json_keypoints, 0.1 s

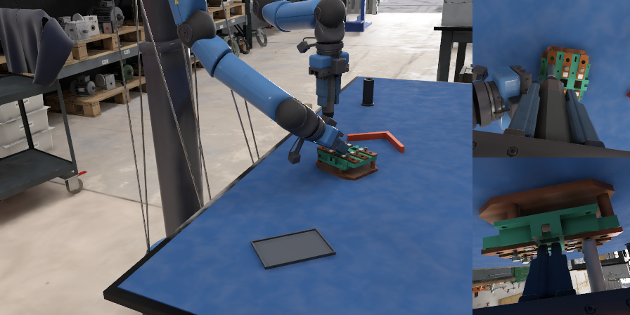R 488 -63 64, 35 71 -61, -90 43 -1, 4. L 445 -57 191, 0 0 -100, 49 87 0, 31. Base. Camera 852 -1228 559, -47 79 -39, 87 49 -6
{"right": {"points": [446.4, -148.8, 136.8, 499.0, -68.3, 63.9, 477.4, -58.0, 63.7]}, "left": {"points": [444.9, -56.5, 311.0, 457.3, -34.7, 191.0, 432.4, -79.1, 191.1]}, "base": [0.0, 0.0, 0.000]}

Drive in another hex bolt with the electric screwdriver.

{"right": {"points": [445.9, -148.0, 131.7, 499.0, -68.7, 57.7, 474.7, -57.1, 57.6]}, "left": {"points": [445.7, -56.0, 305.9, 450.9, -47.1, 185.9, 440.9, -64.9, 185.9]}, "base": [0.0, 0.1, 0.000]}
